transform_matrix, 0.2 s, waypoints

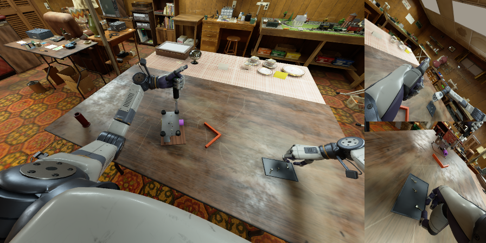R 567 -383 27, 0 0 -100, 1 100 0, 7, tips 17 32 106, 18 63 108, 7 44 74, -10 40 66, -21 39 59. L 601 201 321, -26 -96 -5, -96 26 -5, 0, tips 65 -95 79, 22 -35 62, 5 -31 63, -11 -29 62, -28 -41 73. Base. Head 22 49. Camera 121 28 652, 60 24 -76, 37 -93 0
right matrix: -1.000 0.009 0.001 0.567 0.009 1.000 -0.003 -0.383 -0.001 -0.003 -1.000 0.027; gripper: 0.007; thumb: 0.017 0.032 0.106; index: 0.018 0.063 0.108; middle: 0.007 0.044 0.074; ring: -0.010 0.040 0.066; little: -0.021 0.039 0.059
left matrix: -0.059 -0.963 -0.262 0.601 -0.034 0.264 -0.964 0.201 0.998 -0.049 -0.048 0.321; gripper: 0.000; thumb: 0.065 -0.095 0.079; index: 0.022 -0.035 0.062; middle: 0.005 -0.031 0.063; ring: -0.011 -0.029 0.062; little: -0.028 -0.041 0.073
base: 0.000 0.000 0.000
head: 0.384 0.862

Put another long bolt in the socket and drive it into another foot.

right matrix: -1.000 0.003 0.001 0.565 0.003 1.000 0.002 -0.380 -0.001 0.002 -1.000 0.019; thumb: 0.018 0.032 0.106; middle: 0.006 0.044 0.074; ring: -0.010 0.039 0.065; little: -0.021 0.040 0.059
left matrix: -0.053 -0.963 -0.263 0.601 -0.024 0.264 -0.964 0.201 0.998 -0.044 -0.037 0.318; thumb: 0.064 -0.096 0.080; index: 0.022 -0.039 0.059; middle: 0.005 -0.036 0.056; ring: -0.011 -0.033 0.057; little: -0.028 -0.041 0.071
head: 0.382 0.862
